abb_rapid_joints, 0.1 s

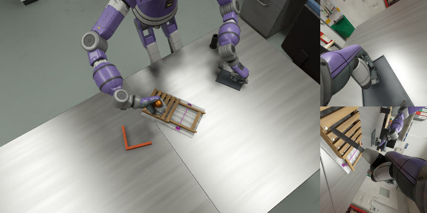R joints 37 64 -23 77 -41 55 14, 535 -359 154, 88 23 -42, -27 96 -5, 0, tips 35 65 102, 20 37 70, 5 35 69, -10 32 63. L joints 50 24 -52 90 -4 -78 80, 534 143 -1, 8 0 -100, -88 -48 -7, 3, tips 18 -34 106, 18 -60 108, 6 -44 75, -10 -40 66. Torso joints 458. Base. Camera 899 -590 1100, -39 22 -89, 55 84 -3
T_ROB_R: MoveAbsJ [37.2,63.8,-23.2,77.3,-41.1,54.6,13.7], vmax, fine, tool0;
T_ROB_R: g_MoveTo 0.0;
T_ROB_R: Set_thumb [35.2,65.2,101.9];
T_ROB_R: Set_index [19.5,36.6,69.8];
T_ROB_R: Set_middle [5.0,35.2,69.4];
T_ROB_R: Set_ring [-9.5,31.8,63.5];
T_ROB_L: MoveAbsJ [50.3,24.4,-52.4,89.9,-4.1,-78.0,80.1], vmax, fine, tool0;
T_ROB_L: g_MoveTo 3.1;
T_ROB_L: Set_thumb [17.8,-33.8,106.2];
T_ROB_L: Set_index [18.4,-60.3,107.6];
T_ROB_L: Set_middle [6.0,-43.6,74.6];
T_ROB_L: Set_ring [-10.0,-40.0,66.3];
Set_torso [457.8];
Set_base [0.0,0.0,0.0];

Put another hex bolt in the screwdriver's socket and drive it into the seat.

T_ROB_R: MoveAbsJ [37.4,64.0,-23.4,77.5,-41.3,54.6,14.3], vmax, fine, tool0;
T_ROB_R: Set_thumb [33.8,70.2,98.9];
T_ROB_R: Set_index [20.9,45.6,54.8];
T_ROB_R: Set_middle [6.1,45.3,56.5];
T_ROB_R: Set_ring [-10.6,43.7,54.3];
T_ROB_L: MoveAbsJ [50.1,24.5,-52.4,89.6,-4.3,-77.5,80.2], vmax, fine, tool0;
T_ROB_L: g_MoveTo 3.2;
T_ROB_L: Set_thumb [17.7,-34.4,106.3];
T_ROB_L: Set_index [18.0,-59.9,108.3];
T_ROB_L: Set_middle [6.0,-43.6,74.7];
T_ROB_L: Set_ring [-10.1,-40.0,66.4];
